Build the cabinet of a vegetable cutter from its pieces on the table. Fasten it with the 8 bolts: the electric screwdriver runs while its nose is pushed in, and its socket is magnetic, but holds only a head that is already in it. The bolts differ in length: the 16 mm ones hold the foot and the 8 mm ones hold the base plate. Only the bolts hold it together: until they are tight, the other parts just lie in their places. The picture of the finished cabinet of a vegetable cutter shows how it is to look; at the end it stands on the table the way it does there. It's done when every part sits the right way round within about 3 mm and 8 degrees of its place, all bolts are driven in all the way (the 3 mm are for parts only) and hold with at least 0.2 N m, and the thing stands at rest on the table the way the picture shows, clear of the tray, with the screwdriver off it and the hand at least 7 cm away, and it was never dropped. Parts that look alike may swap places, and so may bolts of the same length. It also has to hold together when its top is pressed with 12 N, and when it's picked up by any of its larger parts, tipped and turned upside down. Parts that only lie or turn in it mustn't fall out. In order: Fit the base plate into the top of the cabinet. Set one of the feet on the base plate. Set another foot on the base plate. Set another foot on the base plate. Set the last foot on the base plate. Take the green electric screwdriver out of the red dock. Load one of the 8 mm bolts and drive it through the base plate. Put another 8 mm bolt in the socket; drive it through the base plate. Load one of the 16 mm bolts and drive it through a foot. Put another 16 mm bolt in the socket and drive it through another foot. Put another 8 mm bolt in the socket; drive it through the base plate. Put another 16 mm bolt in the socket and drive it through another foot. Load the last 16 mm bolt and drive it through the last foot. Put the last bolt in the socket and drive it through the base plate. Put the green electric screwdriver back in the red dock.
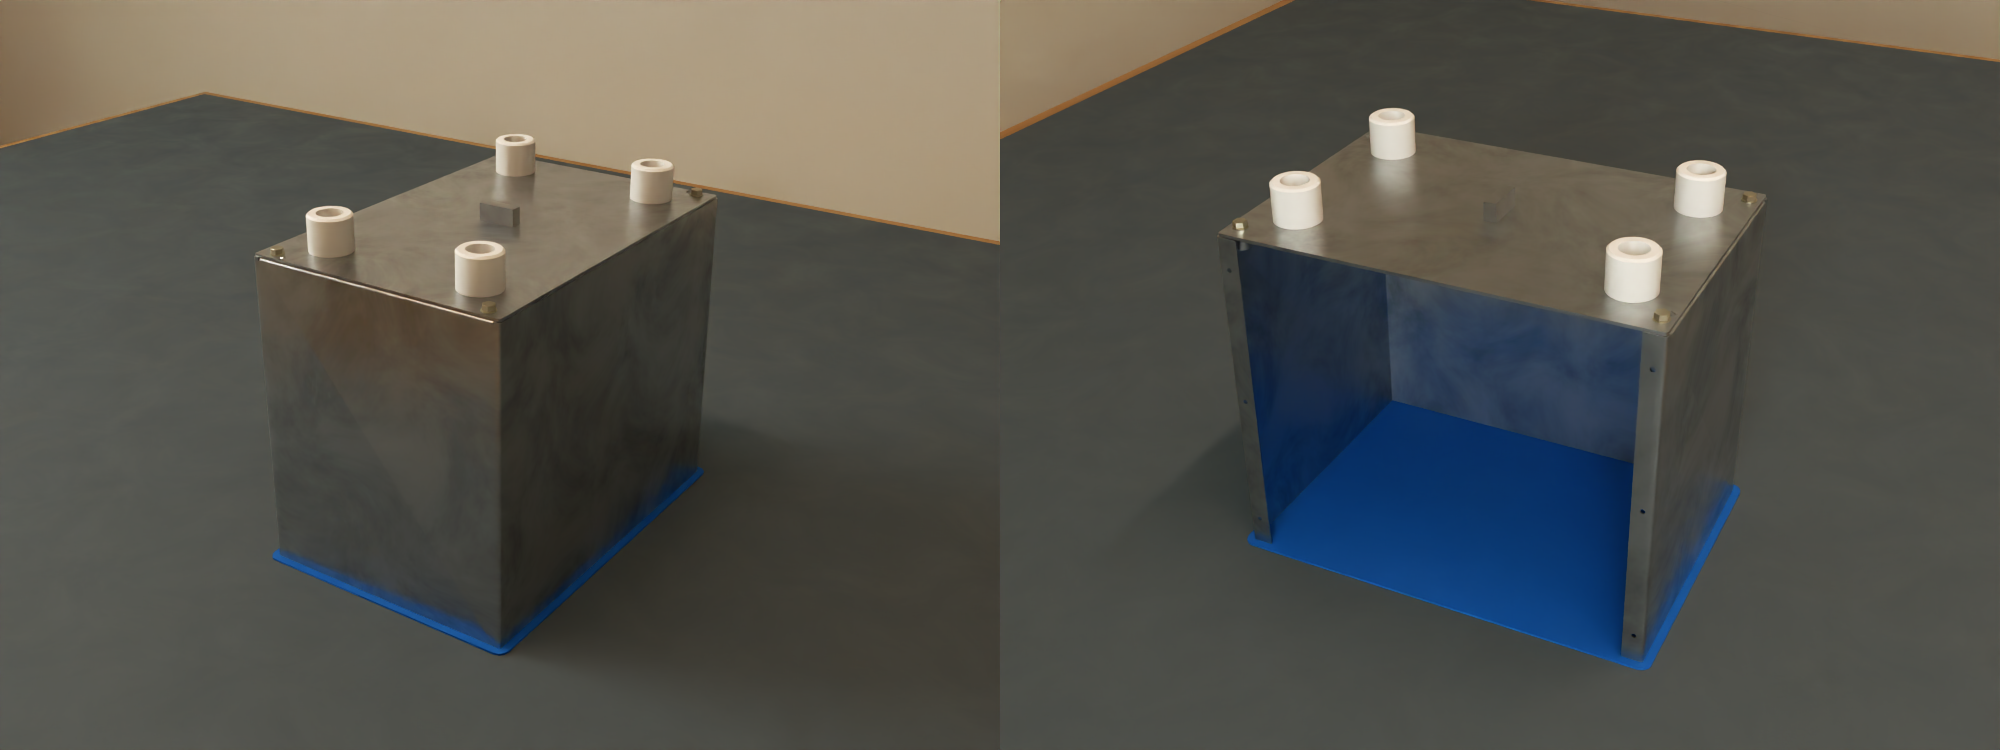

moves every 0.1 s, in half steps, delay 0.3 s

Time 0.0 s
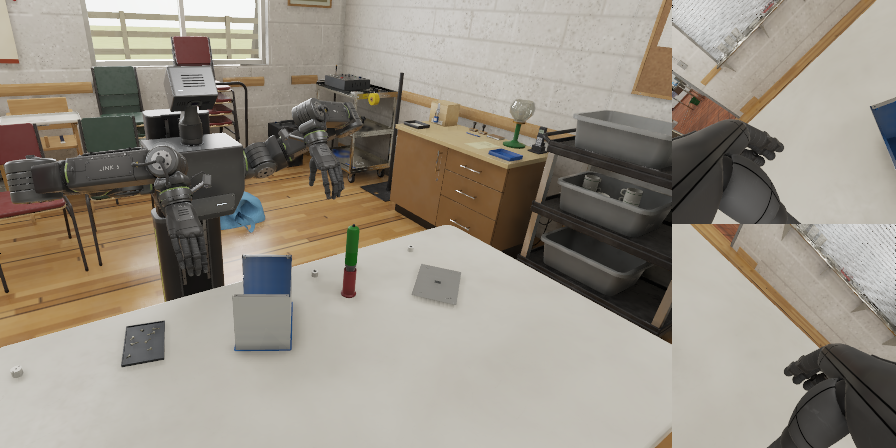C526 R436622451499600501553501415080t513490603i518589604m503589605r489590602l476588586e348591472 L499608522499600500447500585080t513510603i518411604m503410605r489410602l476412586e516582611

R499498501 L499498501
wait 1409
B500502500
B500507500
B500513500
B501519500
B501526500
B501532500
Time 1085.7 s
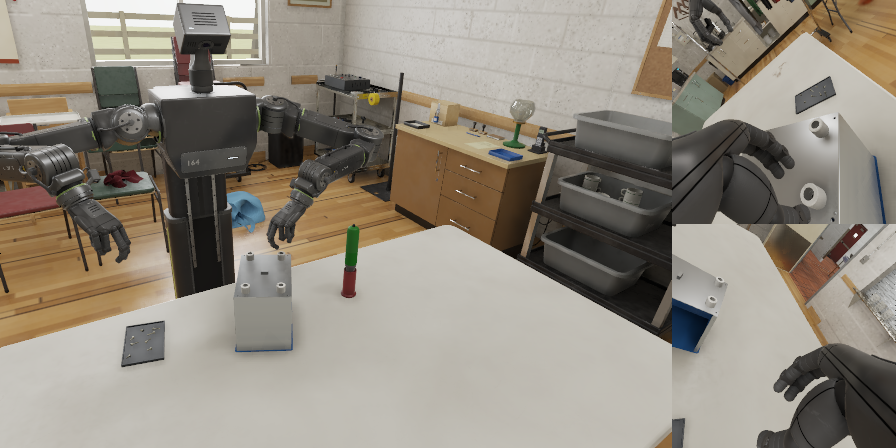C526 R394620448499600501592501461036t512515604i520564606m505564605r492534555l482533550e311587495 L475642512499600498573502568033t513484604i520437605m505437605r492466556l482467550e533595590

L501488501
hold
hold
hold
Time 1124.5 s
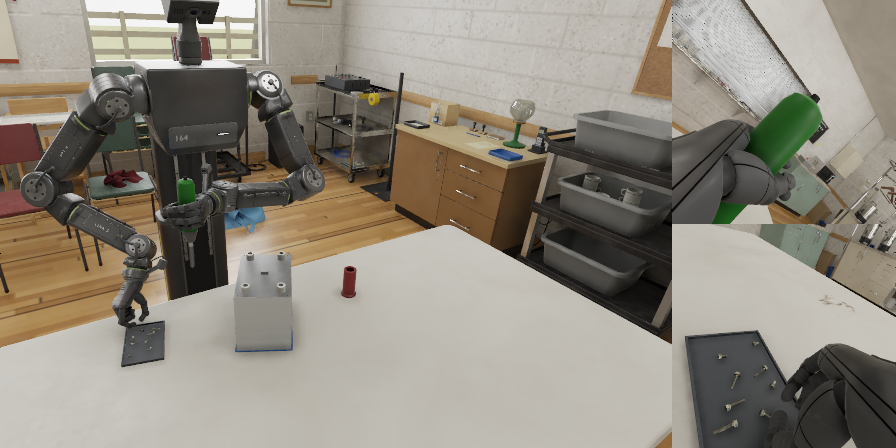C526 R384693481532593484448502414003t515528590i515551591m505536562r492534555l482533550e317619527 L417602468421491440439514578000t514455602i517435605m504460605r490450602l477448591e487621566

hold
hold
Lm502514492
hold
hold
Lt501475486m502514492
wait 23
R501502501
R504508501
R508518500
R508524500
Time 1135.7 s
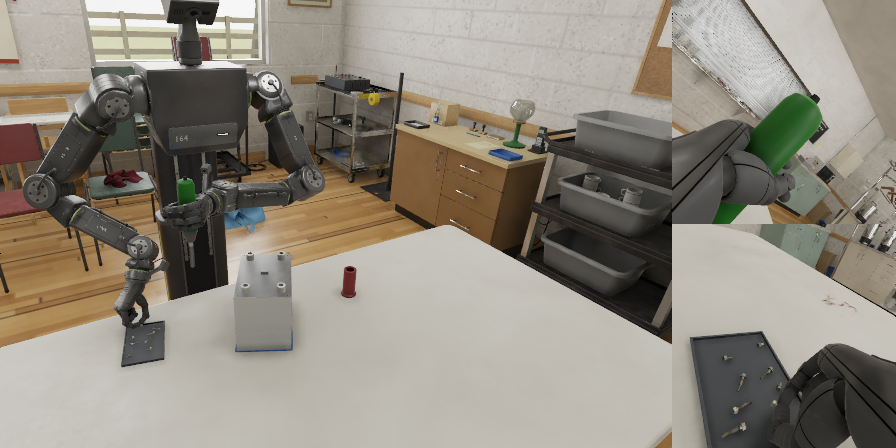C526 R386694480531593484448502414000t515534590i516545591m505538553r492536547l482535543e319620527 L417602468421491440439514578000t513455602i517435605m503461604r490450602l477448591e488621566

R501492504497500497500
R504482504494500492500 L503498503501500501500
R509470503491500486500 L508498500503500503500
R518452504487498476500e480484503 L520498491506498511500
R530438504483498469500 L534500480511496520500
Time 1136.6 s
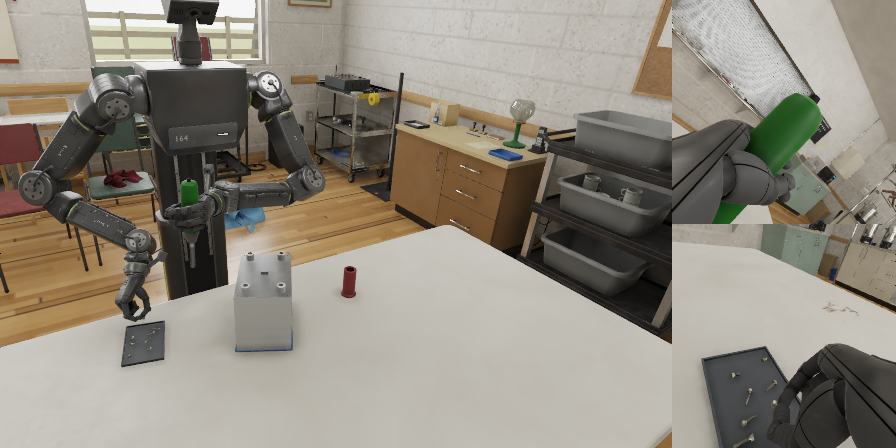C526 R388688480540589479449503414000t515534590i516545591m505538553r492536547l482535543e315618528 L419602467421489439438510578000t513455602i517435605m503461604r490450602l477448591e488621566

R576412496474498458500e517518514 L576504454524490544500
R575420495474496458500 L563508461523490542500
R562434494477496461500 L545510474522492538500
R549448495480496466500 L528512486519494532500
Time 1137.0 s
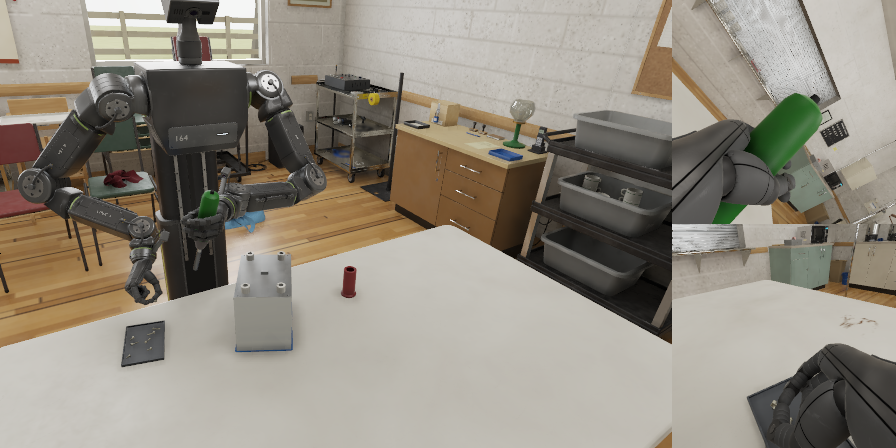C526 R400672479561572468451502413000t515534590i516545591m505538553r492536547l482535543e315617530 L432603458428479434436485575000t513455602i517435605m503461604r490450602l477448591e489620565

R531464497484498476500 L513510496516496524500
R518478501490500485500 L504508499510496515500
R509490503494500492500
R503496503 L499500501
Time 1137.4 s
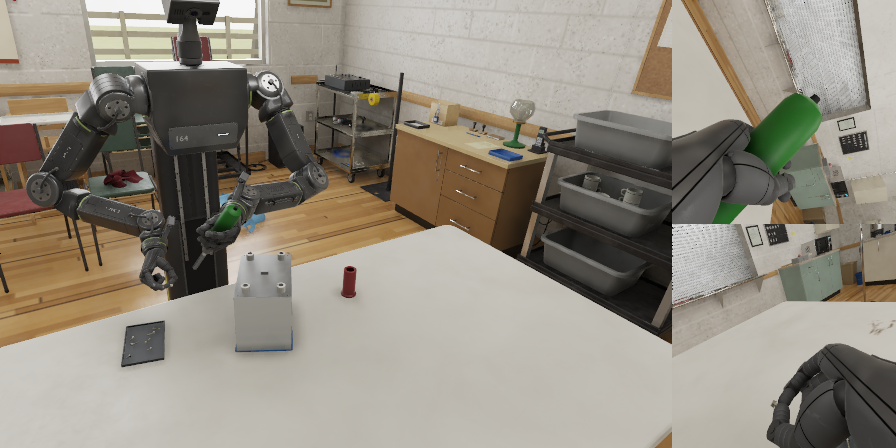C526 R411660478575553461453501411000t515534590i516545591m505538553r492536547l482535543e318621532 L441605452437471428439462569000t513455602i517435605m503461604r490450602l477448591e490619564

hold
hold
R500498503
hold
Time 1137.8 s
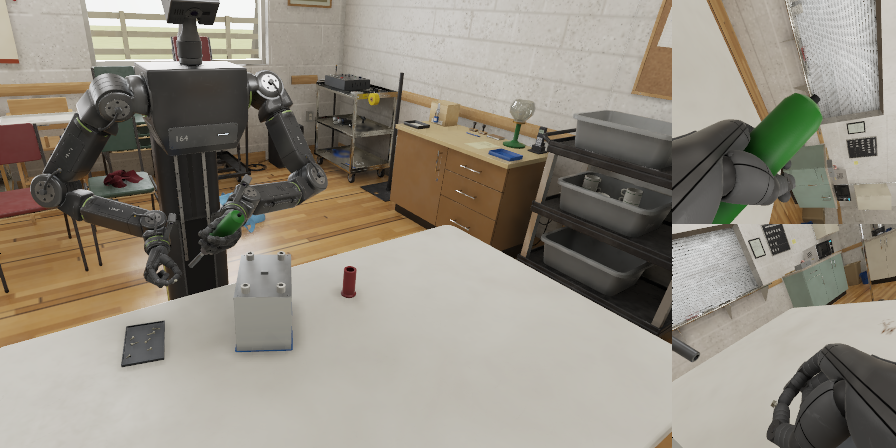C526 R414657477579546459454500411000t515534590i516545591m505538553r492536547l482535543e319622533 L442606452440470426441454567000t513455602i517435605m503461604r490450602l477448591e489619564

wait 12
Rt501504498
hold
hold
hold
hold
hold
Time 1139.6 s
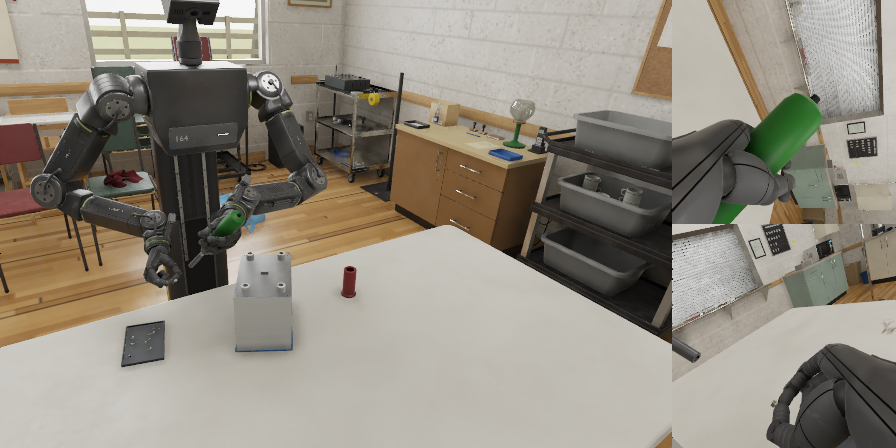C526 R414657477579546459454500411000t515534590i516544591m505538553r492536547l482535543e319622533 L442606452440470426441455567000t513455602i517435605m503461604r490450602l477448591e489619564

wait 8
L499498504
R500498503497498497500 L494506506504496499500
R500500503494496494500 L486516509508492497500
R500500503493496493500 L473538513515482493500
R500500503491496494500 L462556519520476489500
R500500503493498496500 L458564523523474488500
L461556520520476489500
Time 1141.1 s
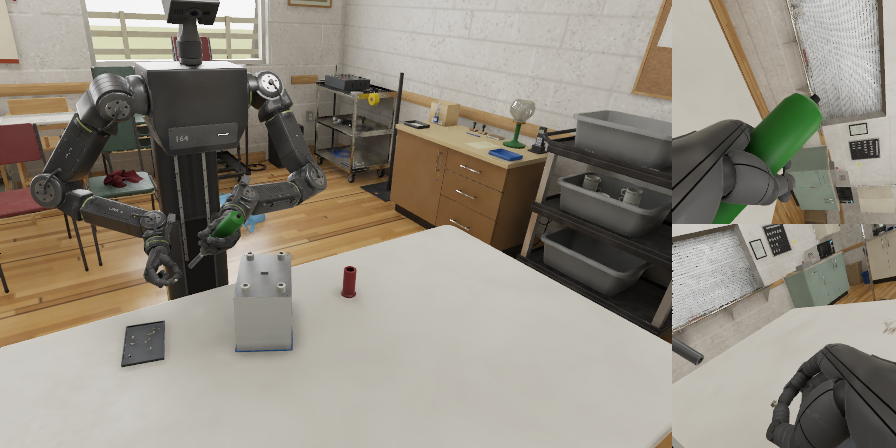C526 R414657477580544459454500411000t515534590i516544591m505538553r492536547l482535543e319621533 L441607452441471424439454565000t513455602i517435605m503461604r490450602l477448591e488620564

L469540514514482494500
L479522510
L492510506504496499500
hold
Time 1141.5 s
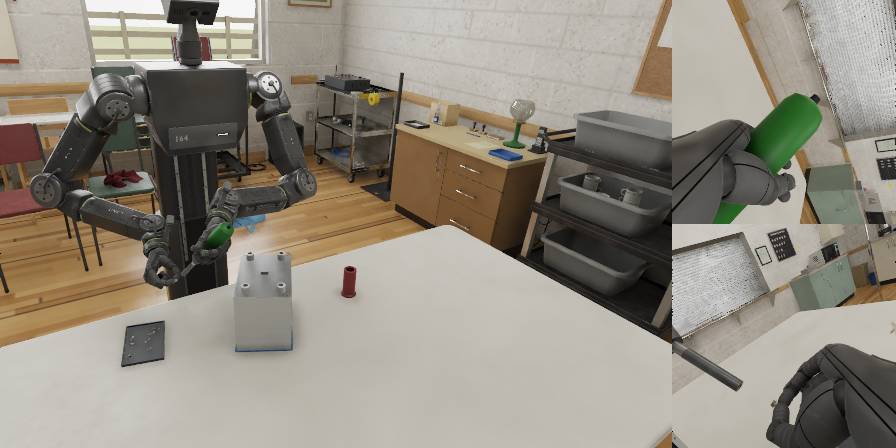C526 R414657477582540459456498410000t515534590i516544591m505538553r492536547l482535543e319621534 L435617455450483415429451551000t513455602i517435605m503461604r490450602l477448591e480624564

R500496503
hold
hold
L499496504
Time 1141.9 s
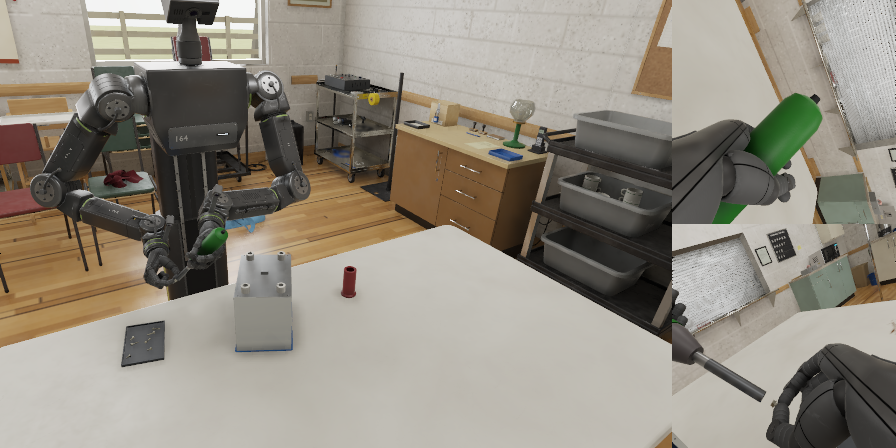C526 R414657477582540459456498410000t515534590i516544591m505538553r492536547l482535543e319621534 L433621455454487412426451546000t513455602i517435605m503461604r490450602l477448591e477626565

hold
hold
hold
hold
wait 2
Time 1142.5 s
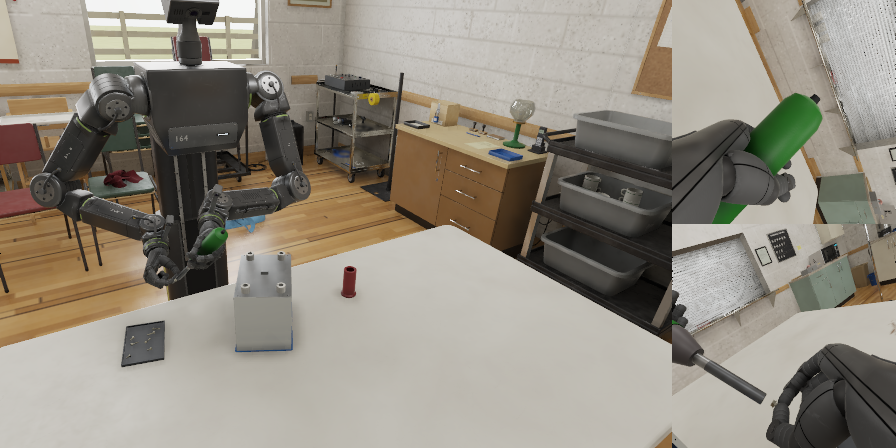C526 R414657477582540459456498410000t515534590i516544591m505538553r492536547l482535543e319621534 L433621455454487412426451546000t513455602i517435605m503461604r490450602l477448591e477626565

hold
hold
Rt501504498
hold
Lt501475486
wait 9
Rt501505498
hold
hold
hold
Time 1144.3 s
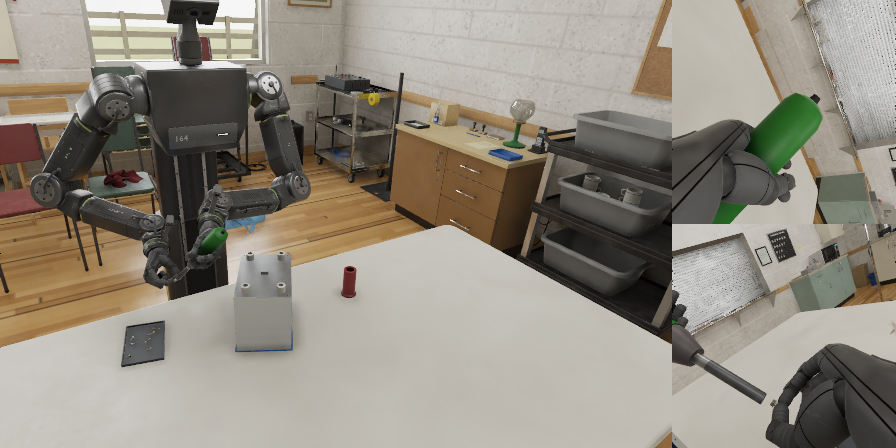C526 R414657477582540459456498410000t516533590i516544591m505538553r492536547l482535543e319621534 L433621455454487412426451546000t513455602i517435605m503461604r490450602l477448591e477626565

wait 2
R501498501499498501500
R501498501497496503500
R501498501497494506500
R500498503497492506500
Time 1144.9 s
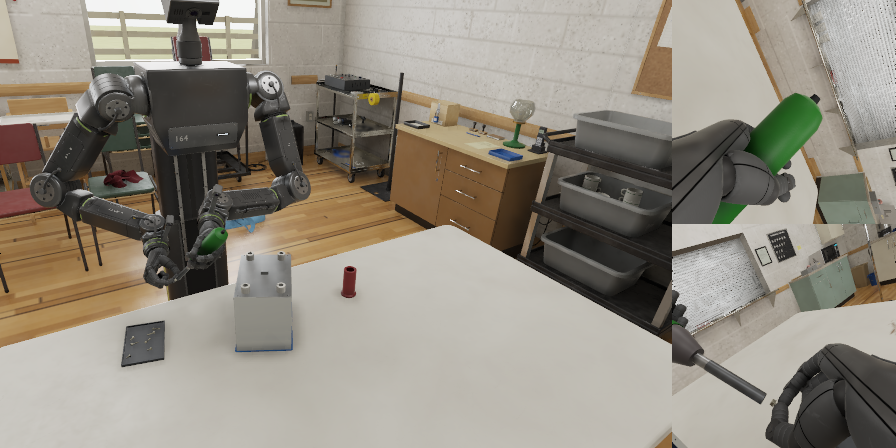C526 R414657477582540459456498410000t516534590i516544591m505538553r492536547l482535543e319621534 L433621455454487412426451546000t513455602i517435605m503461604r490450602l477448591e477626565

R501496501499492504500
R501494501501492501500
R504494501504492499500
R504494501506494497500
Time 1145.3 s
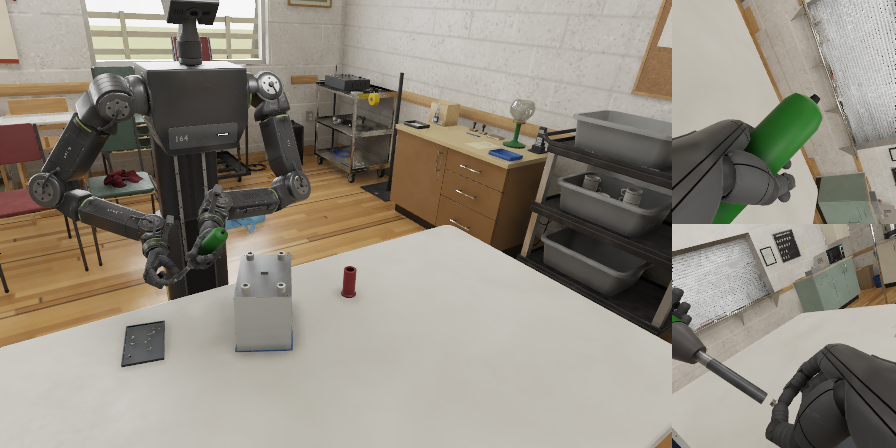C526 R414657477582541460458496409000t516534590i516544591m505538553r492536547l482535543e318621533 L433621455454487412426451546000t513455602i517435605m503461604r490450602l477448591e477626565

R506494500506494497500e497496500
R506494500506492497500
R504494501501496499500t500505497e502502516
R503494503497500500500
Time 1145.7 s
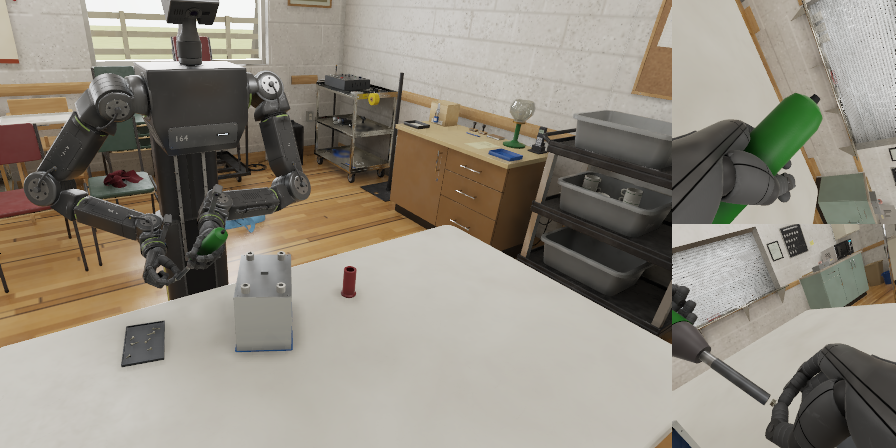C526 R414656477584542465462497407000t516534590i516544591m505538553r492536547l482535543e317619531 L433621455454487412426451546000t513455602i517435605m503461604r490450602l477448591e477626565

Re510512530
hold
R500498503500500500500e504506518
hold
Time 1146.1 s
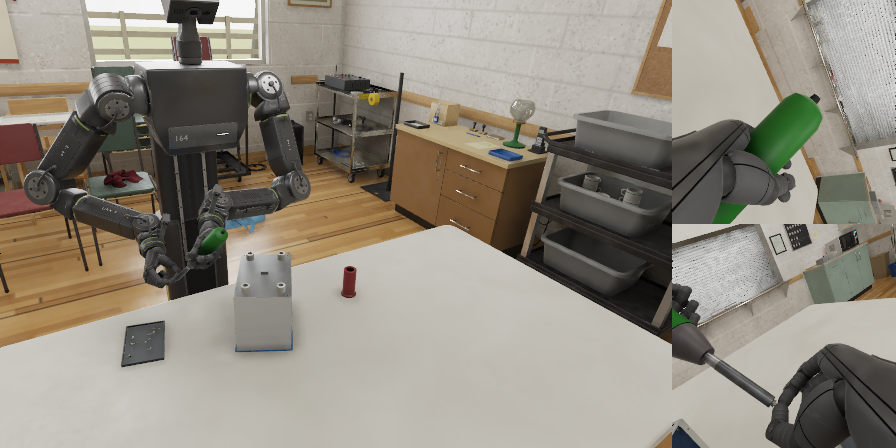C526 R415656477585542468465500406000t516534590i516544591m505538553r492536547l482535543e317619532 L433621455454487412426451546000t513455602i517435605m503461604r490450602l477448591e477625565

hold
Ri501496498
hold
hold
